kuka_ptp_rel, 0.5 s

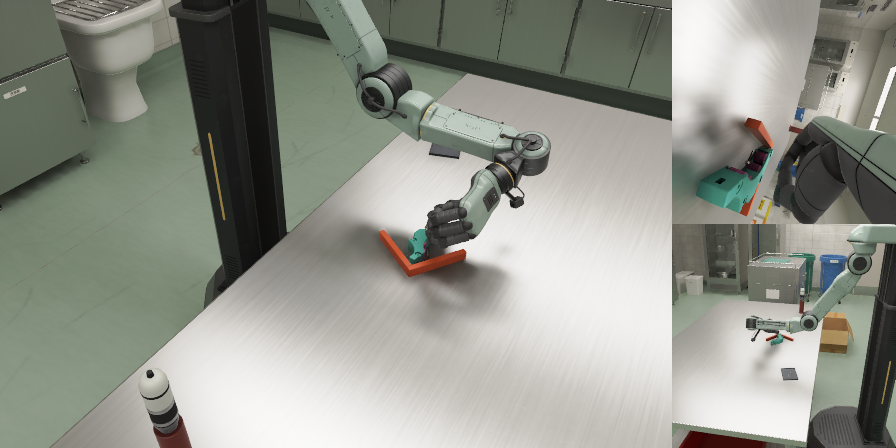R joints 10 29 59 -67 -112 28, 486 -267 822, -86 -25 -45, 27 -96 2, 0, tips 22 48 129, 25 64 131, 8 52 86, -13 49 76. Torso joints 611. Base. Camera 694 -1130 1542, -33 71 -63, 91 41 -1

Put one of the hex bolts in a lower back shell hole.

PTP_REL {A1 3.11, A2 7.60, A3 -21.15, A4 -1.93, A5 2.61, A6 5.74}
